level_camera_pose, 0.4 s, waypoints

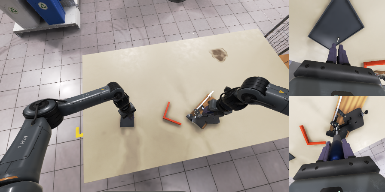R 368 663 162, 1 100 1, 97 0 -26, 35. L -90 815 159, 18 95 -25, 81 0 59, 10. Base. Head 0 69. Camera 862, 0 93 36, 100 0 0
R592666290501600501597500474035 L478704290518595475581500559010 B500500500 E500500

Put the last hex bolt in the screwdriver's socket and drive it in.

R591666290501600502597500475000
